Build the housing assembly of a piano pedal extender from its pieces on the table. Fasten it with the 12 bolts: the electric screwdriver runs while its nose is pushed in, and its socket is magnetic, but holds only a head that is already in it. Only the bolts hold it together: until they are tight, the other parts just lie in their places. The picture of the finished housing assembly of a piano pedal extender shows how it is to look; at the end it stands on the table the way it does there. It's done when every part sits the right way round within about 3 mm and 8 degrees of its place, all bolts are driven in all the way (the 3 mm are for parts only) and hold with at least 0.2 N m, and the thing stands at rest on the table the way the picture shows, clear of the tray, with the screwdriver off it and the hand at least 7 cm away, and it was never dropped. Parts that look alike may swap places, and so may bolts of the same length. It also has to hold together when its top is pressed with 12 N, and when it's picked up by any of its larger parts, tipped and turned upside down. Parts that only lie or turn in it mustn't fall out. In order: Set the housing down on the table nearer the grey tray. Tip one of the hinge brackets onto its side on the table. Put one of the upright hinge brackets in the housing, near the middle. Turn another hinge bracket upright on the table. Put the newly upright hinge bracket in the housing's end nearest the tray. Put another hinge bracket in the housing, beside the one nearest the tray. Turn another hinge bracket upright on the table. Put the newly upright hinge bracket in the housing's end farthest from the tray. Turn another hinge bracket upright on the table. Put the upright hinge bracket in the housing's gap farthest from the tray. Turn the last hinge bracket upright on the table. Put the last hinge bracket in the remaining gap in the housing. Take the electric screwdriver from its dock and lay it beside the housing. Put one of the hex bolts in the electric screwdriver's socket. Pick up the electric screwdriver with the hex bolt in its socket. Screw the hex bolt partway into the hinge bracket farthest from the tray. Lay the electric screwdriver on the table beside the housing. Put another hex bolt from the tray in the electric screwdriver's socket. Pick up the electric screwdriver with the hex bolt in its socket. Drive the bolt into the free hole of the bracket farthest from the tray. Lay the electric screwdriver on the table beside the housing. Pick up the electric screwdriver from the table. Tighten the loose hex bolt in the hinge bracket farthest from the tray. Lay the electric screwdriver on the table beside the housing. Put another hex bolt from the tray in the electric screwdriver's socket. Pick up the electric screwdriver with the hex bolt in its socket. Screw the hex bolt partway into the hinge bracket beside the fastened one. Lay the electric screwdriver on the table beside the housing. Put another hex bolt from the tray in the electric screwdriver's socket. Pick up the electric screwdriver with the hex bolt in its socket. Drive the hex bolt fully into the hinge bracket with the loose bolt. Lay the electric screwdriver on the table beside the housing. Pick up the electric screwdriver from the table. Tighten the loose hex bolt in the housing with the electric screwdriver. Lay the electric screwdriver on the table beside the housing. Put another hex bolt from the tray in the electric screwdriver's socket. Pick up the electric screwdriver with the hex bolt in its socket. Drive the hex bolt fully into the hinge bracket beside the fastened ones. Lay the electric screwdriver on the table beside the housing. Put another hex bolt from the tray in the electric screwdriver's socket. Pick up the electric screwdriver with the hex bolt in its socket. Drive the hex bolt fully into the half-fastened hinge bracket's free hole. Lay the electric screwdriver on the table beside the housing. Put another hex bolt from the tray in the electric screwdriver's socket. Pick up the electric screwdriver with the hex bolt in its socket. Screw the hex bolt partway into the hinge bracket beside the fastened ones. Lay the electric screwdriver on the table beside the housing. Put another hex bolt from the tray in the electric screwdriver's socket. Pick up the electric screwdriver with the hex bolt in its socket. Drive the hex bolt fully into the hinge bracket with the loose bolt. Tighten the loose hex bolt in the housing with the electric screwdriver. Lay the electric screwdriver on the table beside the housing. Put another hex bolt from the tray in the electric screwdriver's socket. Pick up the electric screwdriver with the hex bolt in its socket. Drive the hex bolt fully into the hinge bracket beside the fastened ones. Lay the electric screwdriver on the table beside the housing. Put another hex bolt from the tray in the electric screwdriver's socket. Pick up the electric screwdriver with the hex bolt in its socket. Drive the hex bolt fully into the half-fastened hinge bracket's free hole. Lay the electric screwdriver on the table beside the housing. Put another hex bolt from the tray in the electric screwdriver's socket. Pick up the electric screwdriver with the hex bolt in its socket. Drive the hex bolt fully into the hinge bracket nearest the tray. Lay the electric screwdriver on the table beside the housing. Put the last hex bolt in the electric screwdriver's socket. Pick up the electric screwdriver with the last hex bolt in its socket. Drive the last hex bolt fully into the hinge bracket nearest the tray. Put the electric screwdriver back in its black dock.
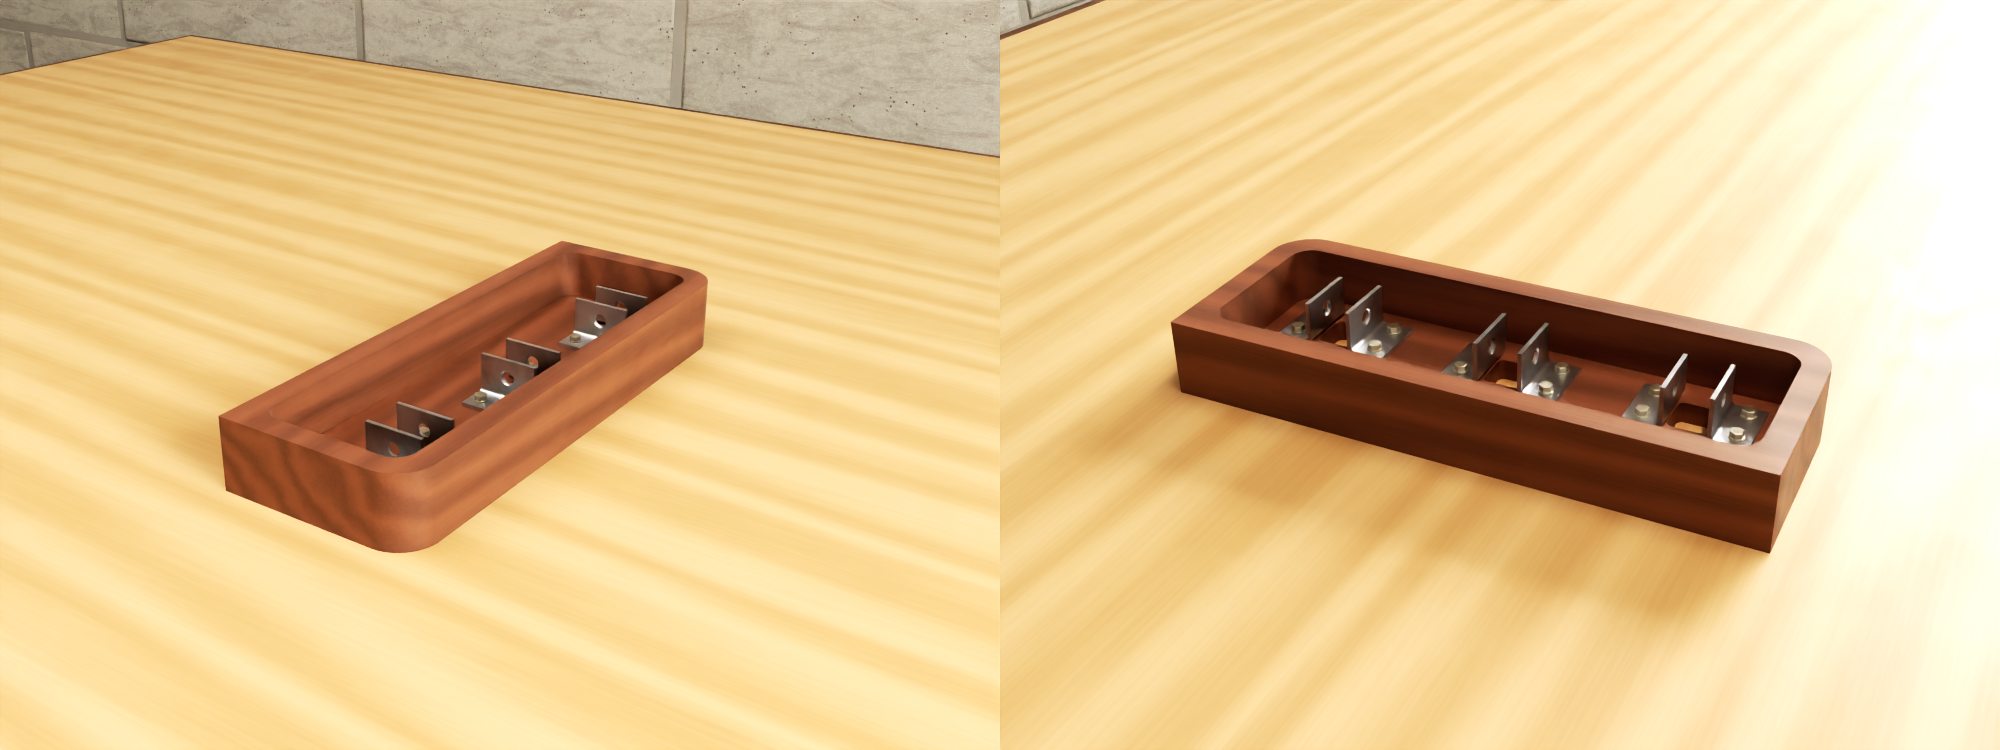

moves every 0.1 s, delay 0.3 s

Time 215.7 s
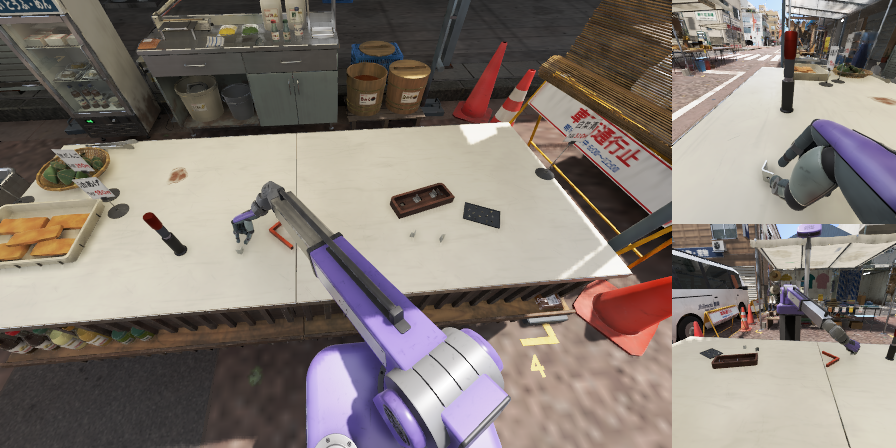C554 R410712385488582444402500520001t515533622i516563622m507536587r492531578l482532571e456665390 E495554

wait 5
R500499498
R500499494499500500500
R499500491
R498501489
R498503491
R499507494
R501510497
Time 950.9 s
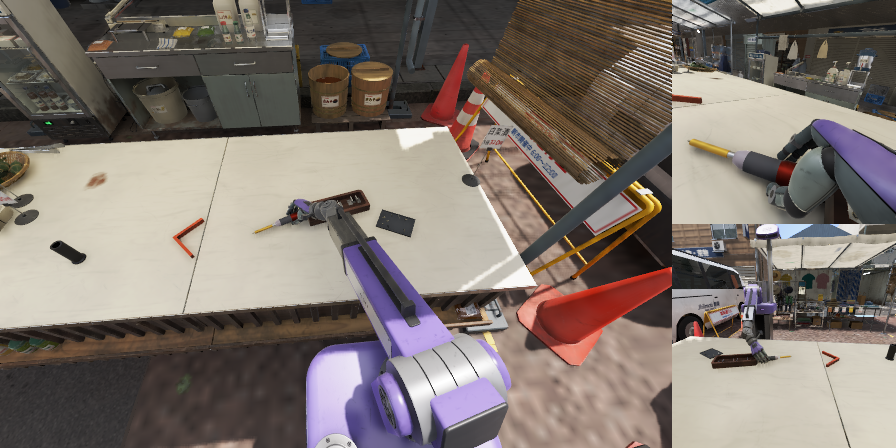C554 R452719417444583493457479588033t515524622i521571623m504572623r488572619l473574607e501675376 E495554

Rl499503499
Rt499495500i500502500m500502500r500501500l499505499
Rt499492500i500505500m500505500r500505500l499507498
R501499500t500492500i500507500m500507500r500507500l499507498
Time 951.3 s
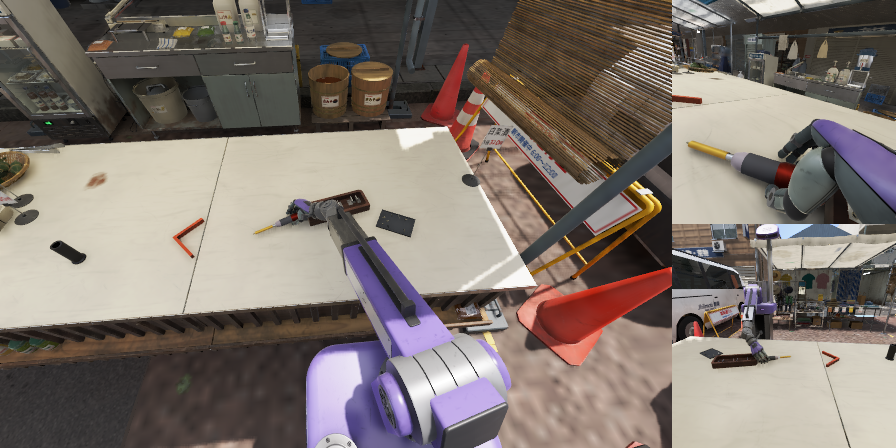C554 R452719417444583492457479588039t516521622i521575623m504575623r488576619l473577607e501675376 E495554

Rt499491500m500505500l500503499
Rt499492500l501499501
hold
hold
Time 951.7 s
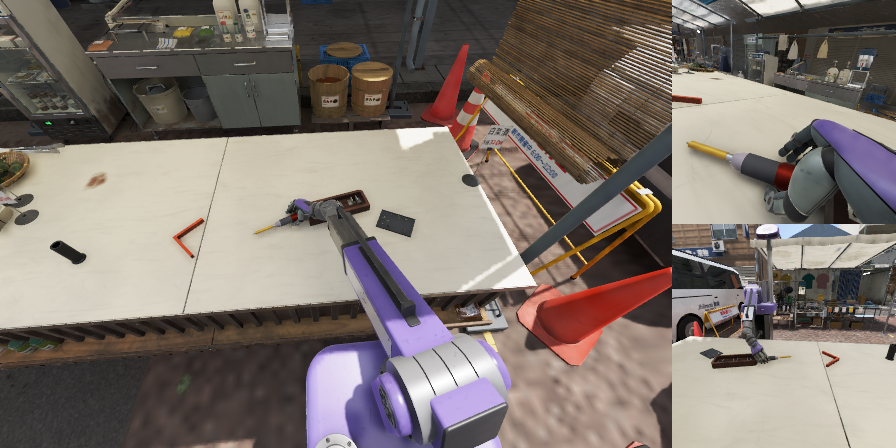C554 R452719417444583492457479588048t516517622i521579623m504580623r488580619l472584606e501675376 E495554

Rt498496501l499500500
R501499499l499501500
R501495498
R502490497t498496500l499501500
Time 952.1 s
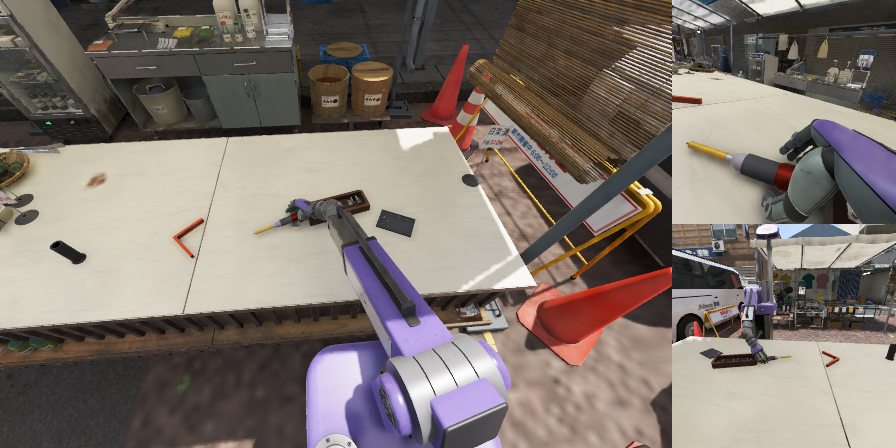C554 R452719417444582492457479588055t516512621i521582623m504582623r488583619l473583606e501675376 E495554

R503482494t499499500
R505474493t500503500
R503469494t501504500
R501468497
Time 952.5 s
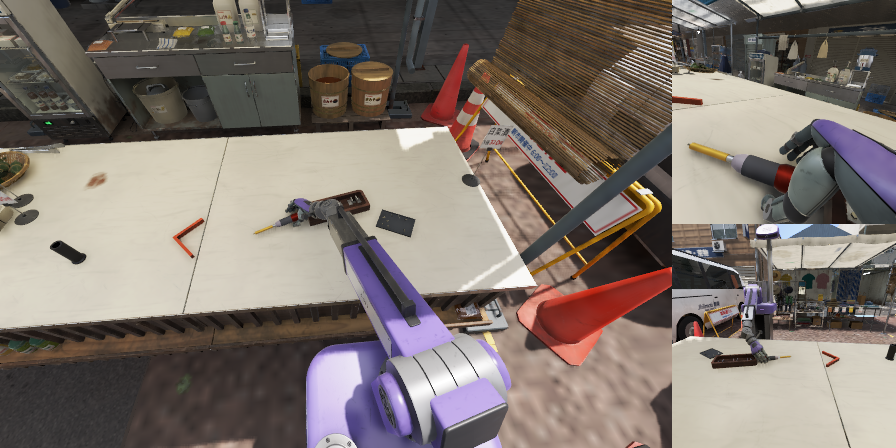C554 R452717416444582492457479588058t514509622i521582623m504582623r488583619l472584606e501674375 E495554

R500477499l501500500
hold
hold
hold
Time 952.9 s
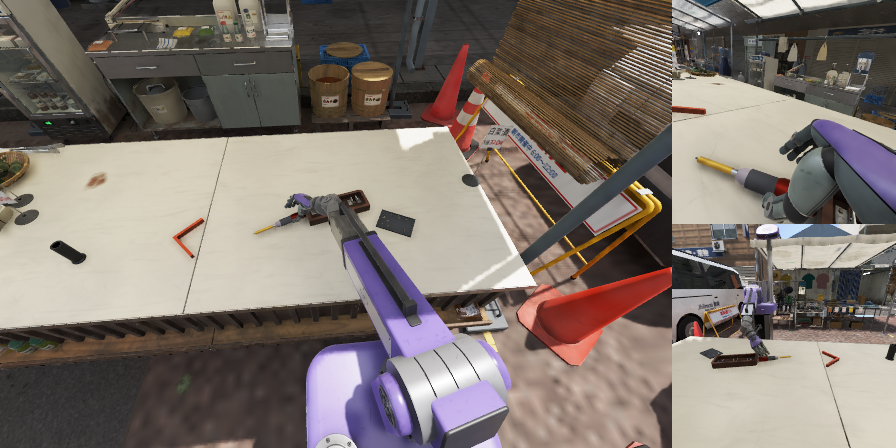C554 R453707415444583492457479588055t515512622i521582623m504582623r488583619l472584606e502664373 E495554

hold
hold
hold
hold
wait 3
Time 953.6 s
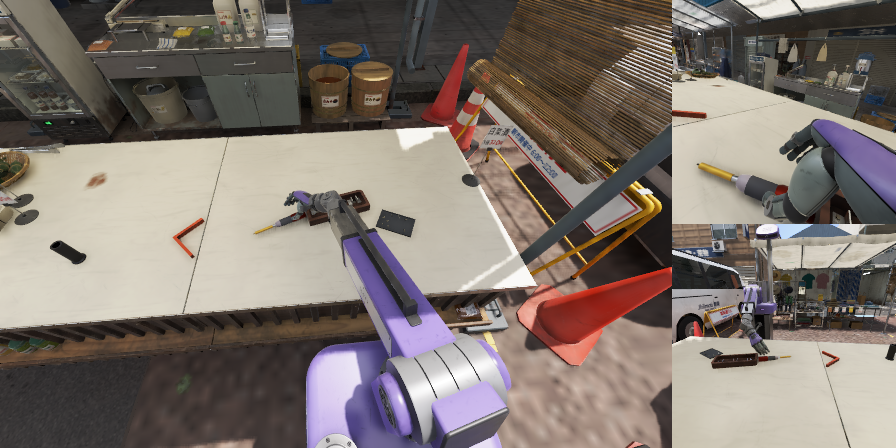C554 R453705415444582492457479588054t515513622i521582623m504582623r488583619l473584606e502662373 E495554

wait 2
R500499499
R498500496502498500500
R496500491504496500500
R496502488505495500500
R497502488504495500500
R498502493503496501500
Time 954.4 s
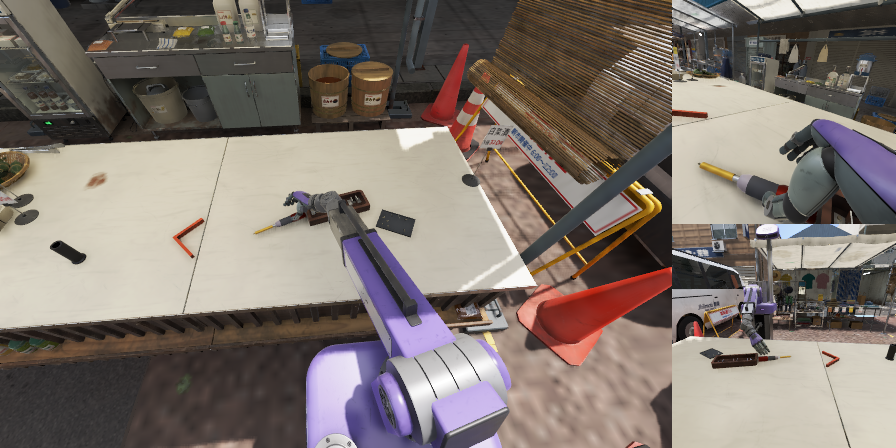C554 R452705414444583492455478587054t515513622i521582623m504582623r488583619l473584606e502663373 E495554

hold
R501500499
hold
hold
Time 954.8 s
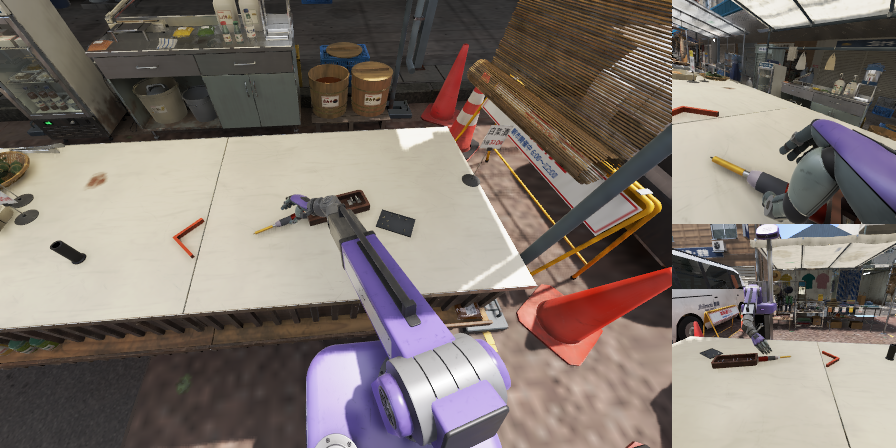C554 R450706410444583494451473583054t515513622i521582623m504582623r488583619l473584606e502664370 E495554

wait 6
R501503499
R502511498499501502500
R502518499499502502500
R501521501
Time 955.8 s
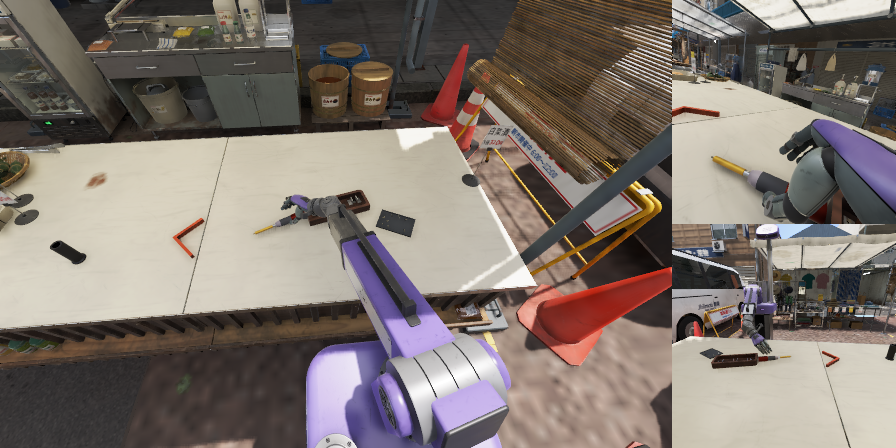C554 R450706410444583493451473583054t515513622i521582623m504582623r488583619l473584606e502665370 E495554

R499519503
R499517504
R499513504
R500509502
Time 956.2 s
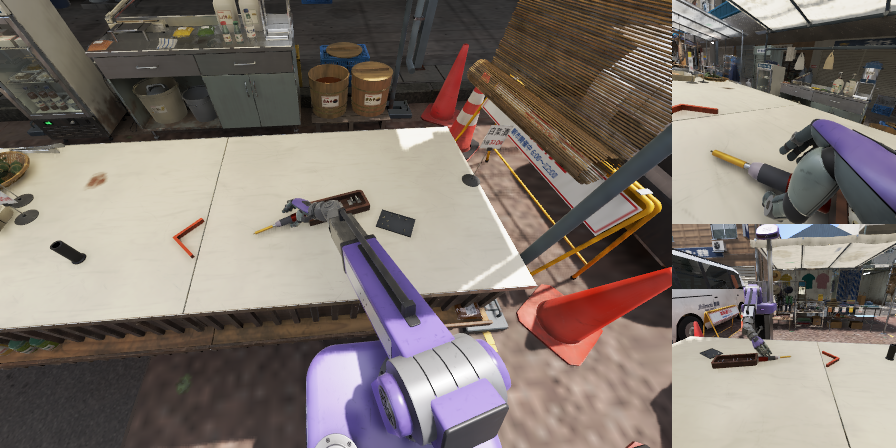C554 R451712410442581494452473584054t515513622i521582623m504582623r488583619l473584606e502670370 E495554

R500505501t500503500m500497500r500497500l500497501
Rt500505500i500498500m500495500r500495500l500495501
Rt500504500m500495500r500495500
Rr500496500l500497501
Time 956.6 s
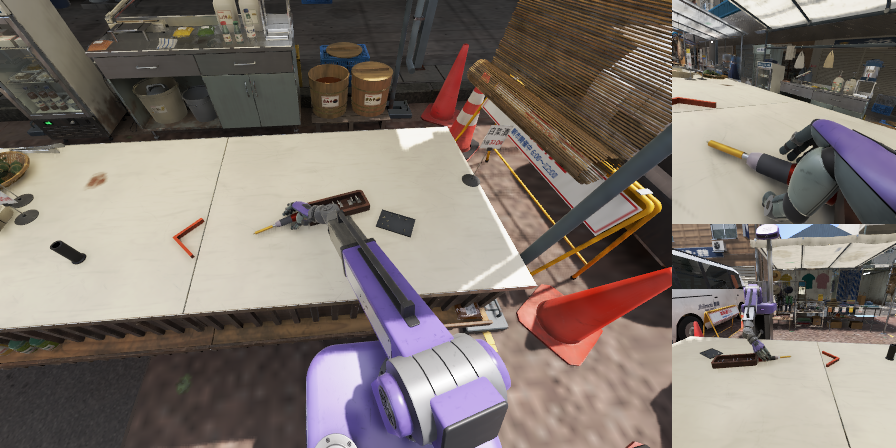C554 R450718412442582494452473584054t515513622i521582623m504582623r488583619l473584606e501675372 E495554

Rt500501500i500498500
Rt500501500m500499500
Rt500502500l500501500
hold
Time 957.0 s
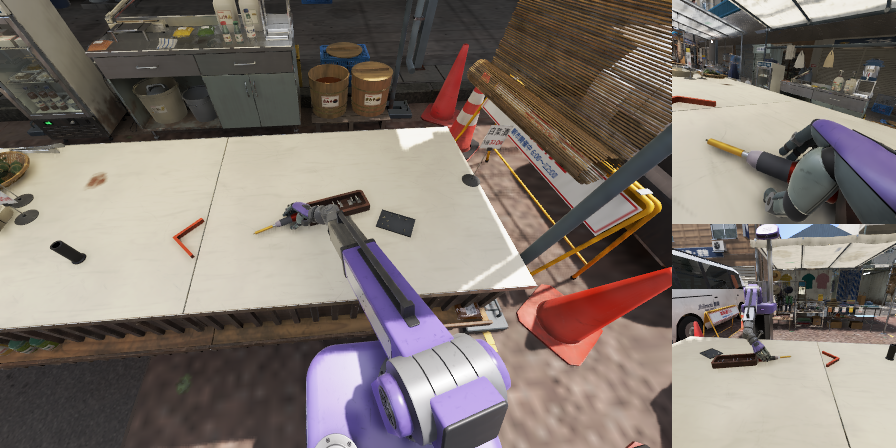C554 R450718412443582494452473584046t515517622i521580623m504577623r488577619l473579607e501676372 E495554

Ri500498500
hold
Rt499503500i500496500m500496500r500497500
Rt499505500i500493500m500495500r500496500
Ri500493500m500499500r500496500
Rt500501499i500496499m500499499r499500500
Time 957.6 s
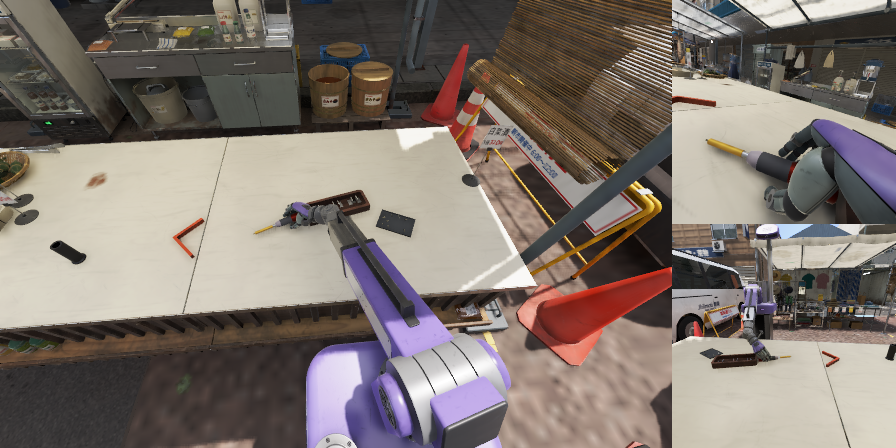C554 R450718412443582494452473584043t516519622i521578623m504577623r488577619l473580607e501676372 E495554

Rt501504498i500496499m500499499r500499500
Rt501511497i500492499m500494499r500499500l500499500
Rt501515496i499491499m500494499
Rt501512497
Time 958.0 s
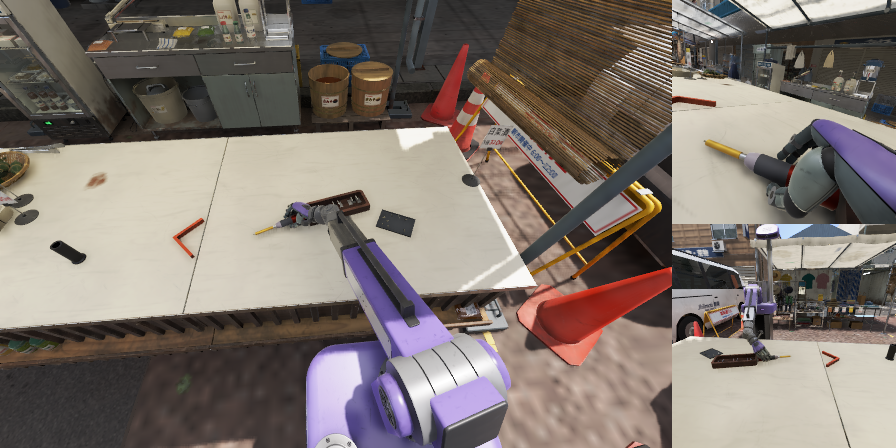C554 R450718412443582494452473584034t515523622i521571623m504574623r487574619l473580607e501676372 E495554

Rt501509498m500497500r500499500l499502500
Rt500506499i500493499m500498500l500492501
Rt501509498i500492499m500497500r500499500
Rm500497499r500499500l500501500
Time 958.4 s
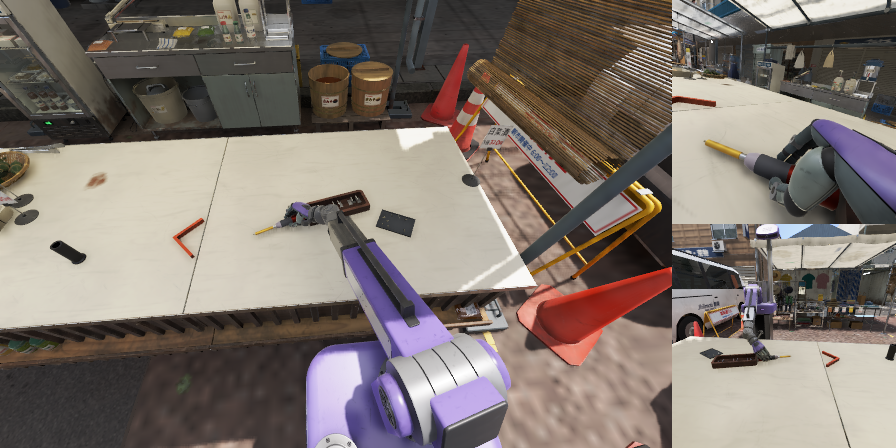C554 R450718412442582494452473584024t516530620i521569623m504570622r488573619l473579607e501676372 E495554

Rt501511497i500490498m500496499r500499500l500498500
Rm500495499r500499500
Rt501511497r500499500l500496500
Rr500499500l500497500
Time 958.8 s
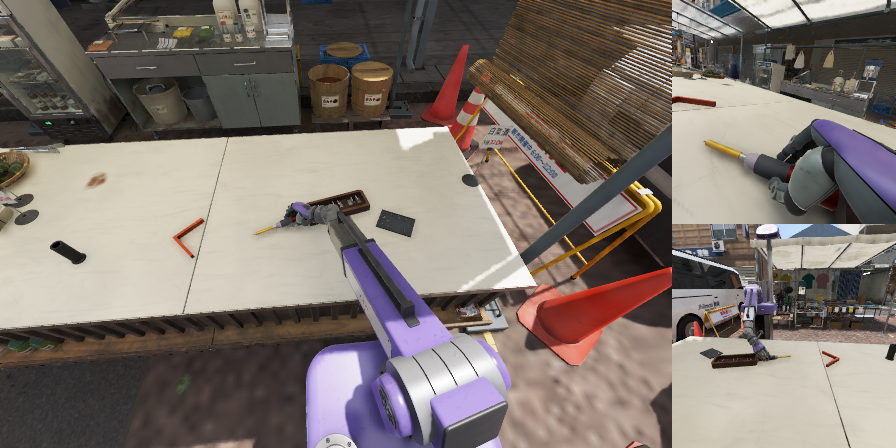C554 R450718412442582494452473584024t516530621i521569623m504569623r488571619l473575607e501676372 E495554

Rr500499500l500497500
Rr500499500l500497500
hold
Rr500499500
Rl500498500
Rr500499500
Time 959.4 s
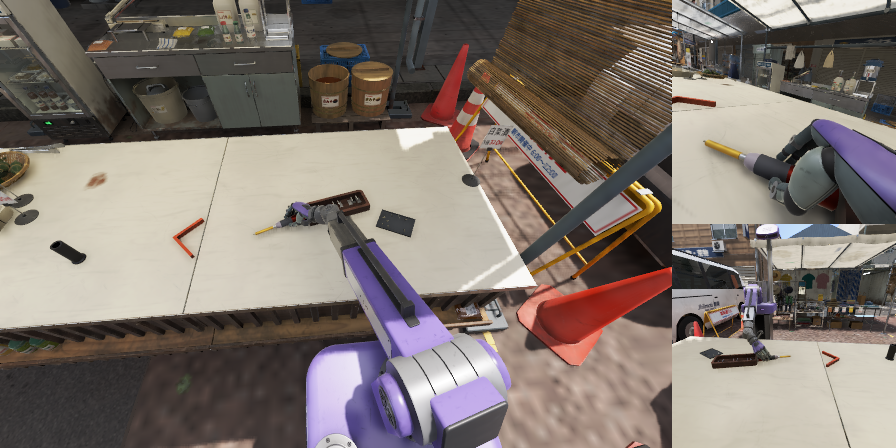C554 R450718412442582494452473584024t516530621i521568623m504569623r488570619l473570608e501676372 E495554

hold
Rr500499500
Rl500499500
hold
Rt501512496r500499500
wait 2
Rr500498500
Ri499490498
Rt501513496
Rt500506498i500495499m500498499r500499500
Rt500499500i501500500m501500500r500501500l501500500
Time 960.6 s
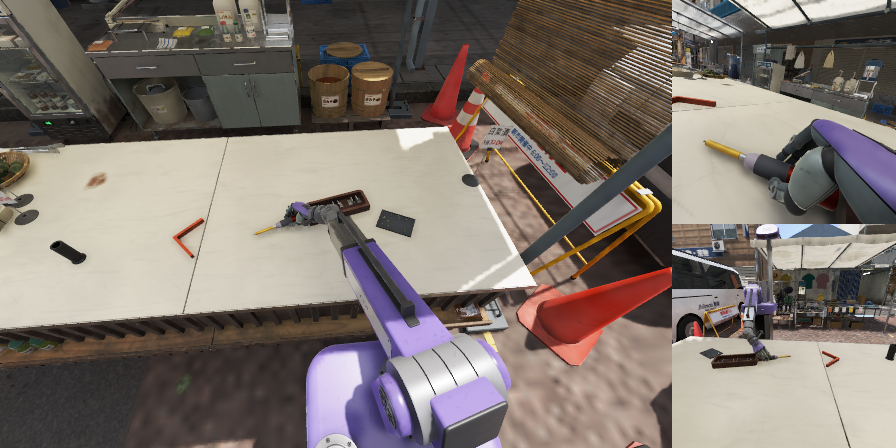C554 R450718412443582494452473584023t516530621i521568623m504568623r488569619l473568608e501676372 E495554

Ri500501500m500501500l500501500
Ri500501500m500501500r500501500
Rt500499500i500501500m500501500r500502500l500502500
Ri500501500m500501500l500502500
Rt500495500i500504500m500504500r500505500l500505500
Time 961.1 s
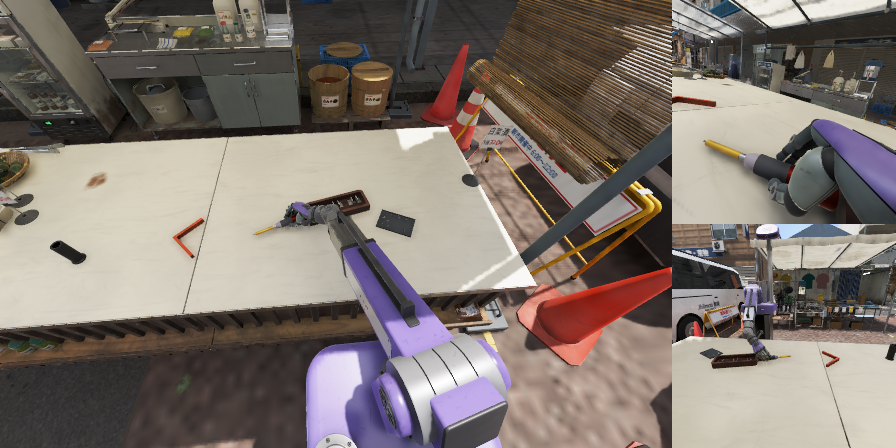C554 R450718412443582494452473584026t516528621i522569623m504569623r487569620l473568608e501676372 E495554

Ri500504500
Ri500503500
Rt500497501l500504500
Rt500496501i500502500m500502500r500502500l500505500
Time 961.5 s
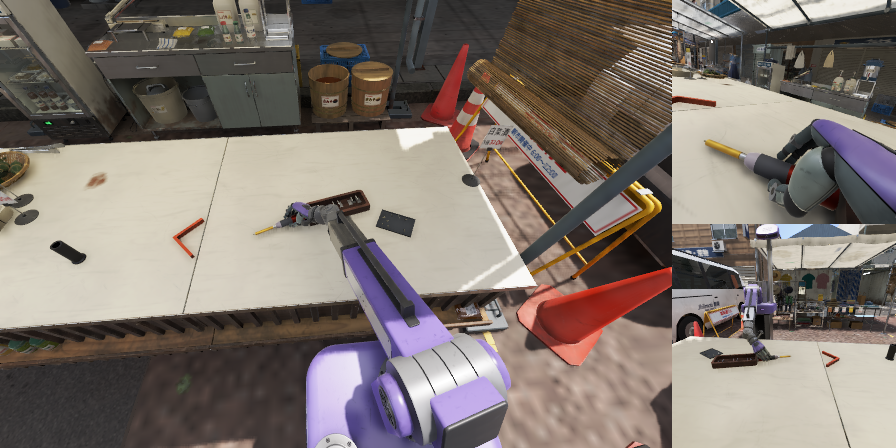C554 R450718412443582494452473584029t516527621i521571623m504571623r487572620l473571608e501676372 E495554

Rt500493501i500505500m500505500r500505500l500507499
Rt500491500i500507500m500508500r500507500l500507498
Rr500506500
hold
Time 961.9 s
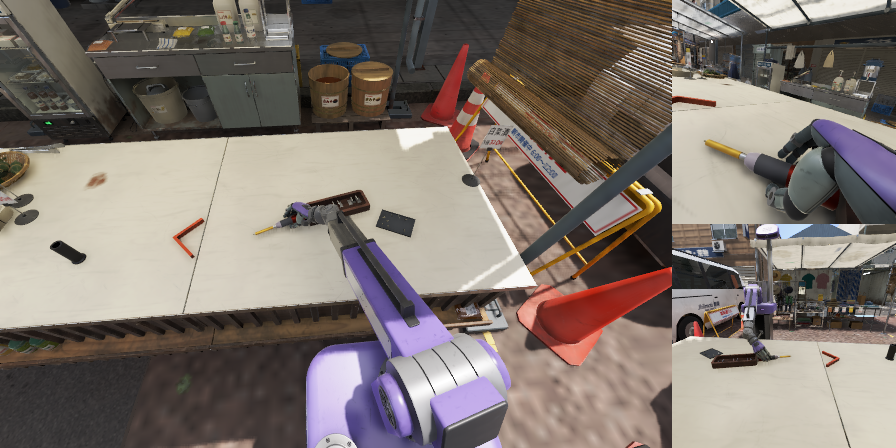C554 R450718412443582494452473584039t515521622i522575623m504575623r487576620l473577607e501676372 E495554

Rt499498500
Rt499498500
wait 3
Rt499498501
hold
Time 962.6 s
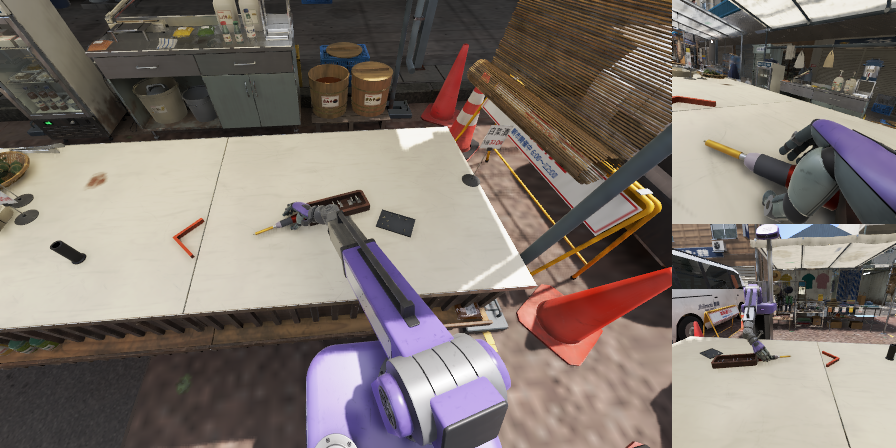C554 R450718412443582494452473584053t515514622i522581623m504582623r487582620l473583606e501676372 E495554

hold
R500494499
R499486500
R498480498499499503500
R497481494498497507500t500500499
R497487494498496507500
R498493496t500501500
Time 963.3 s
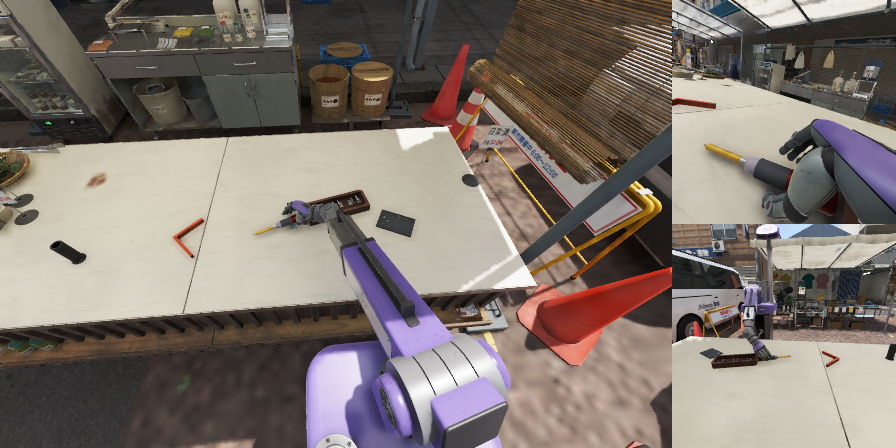C554 R449715412442582494452473584055t515512623i522581623m504582623r487582620l473583606e501674372 E495554

R500497499
hold
hold
hold
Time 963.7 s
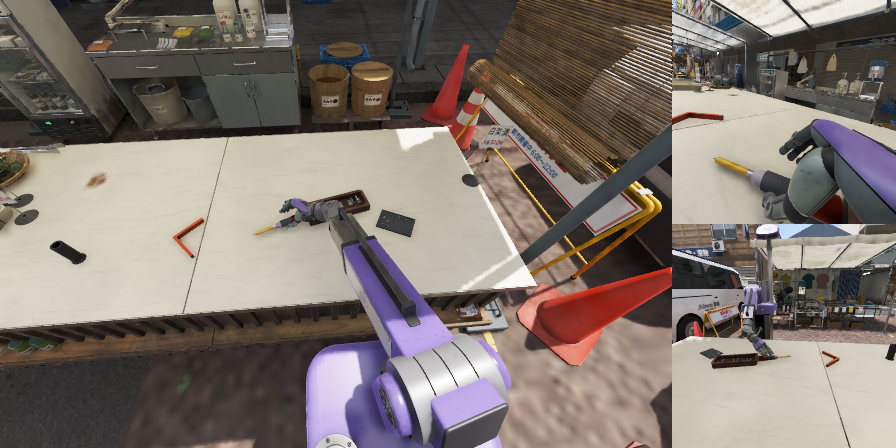C554 R448711410438577490451472582054t515513622i522581623m504582623r487582620l473583606e502672372 E495554

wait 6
R502500499500500501500
R506504500500499501500
R507509501500498501500
R505514502
R501517503
R499517504
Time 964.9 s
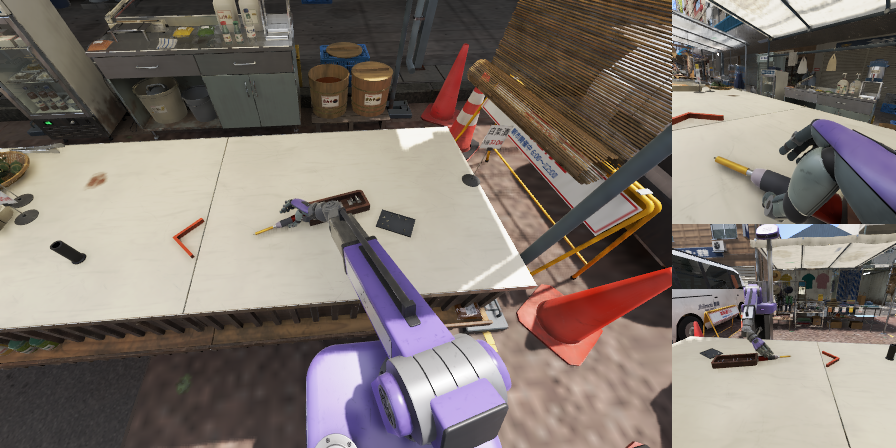C554 R449712410437577489451471582054t515513622i522581623m504582623r487582620l473583606e503673373 E495554

R498514504
R499509502
R499508501t498502500i499498500m500497500r500497500l499498501
Rt496504500i499496500m500495500r500495500l500495501
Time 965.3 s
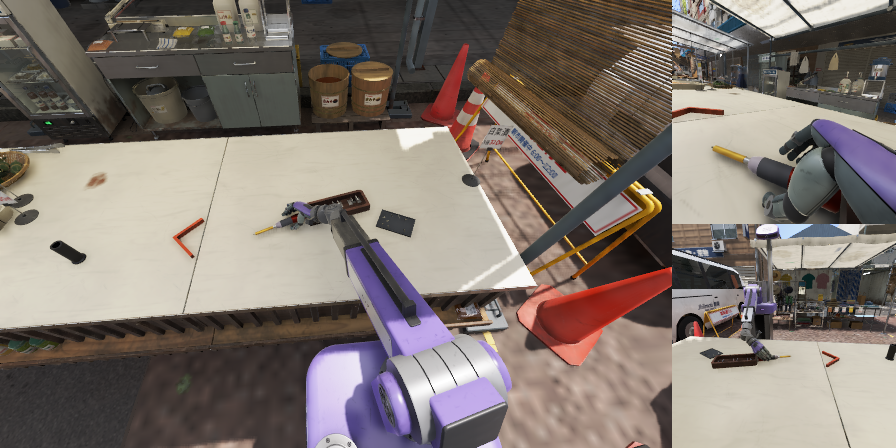C554 R449718411437577488450471582054t515513622i522581623m504582623r487582620l473583606e504678375 E495554

R497506500m500495500
Ri500497500m500496500r500497500
Ri500498500l500499500
R498505501501501501500
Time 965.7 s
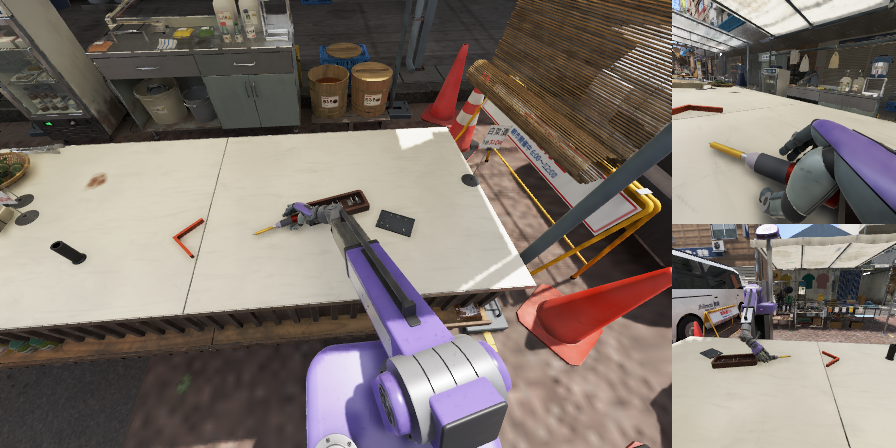C554 R449719413437577487450472582050t521515622i521580623m504580623r487580620l472582606e503680377 E495554

Rt494502501
Rt494502500i500497500m500499500
R497504500t494507499i500493499m500496499r500493500l500494501
Rt495513498i500491499m500495499
